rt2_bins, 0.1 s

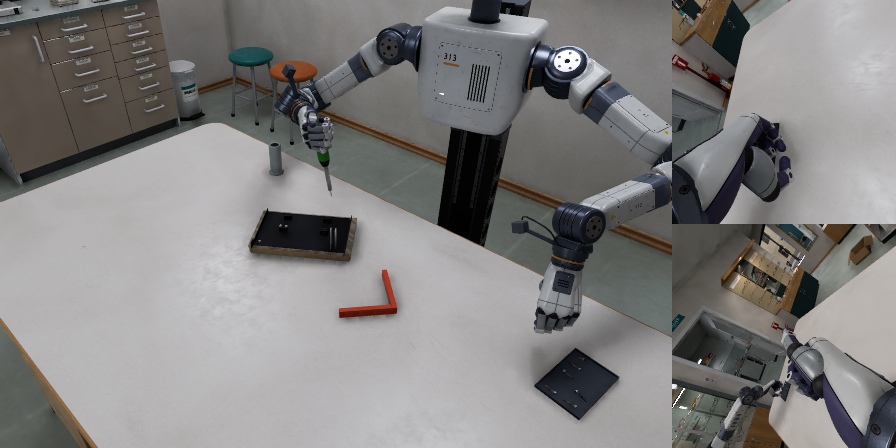R 467 -172 339, -8 99 8, 98 9 -17, 0, tips 54 100 78, 23 34 62, 5 30 66, -11 33 71, -28 43 75. L 561 354 74, -15 -8 -99, -97 -19 16, 1, tips 17 -35 106, 19 -59 108, 6 -44 74, -10 -40 66, -21 -39 59. Base. Camera 1403 373 856, -69 -41 -59, -51 86 0

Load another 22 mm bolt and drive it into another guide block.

0 119 126 120 127 118 135 255 128 128 128 128 128 128 128 128 128 128 128 128 128 128 128 135 144 128 118 122 113 252 128 128 128 128 128 128 128 128 128 128 128 128 128 128 128 128 128 128
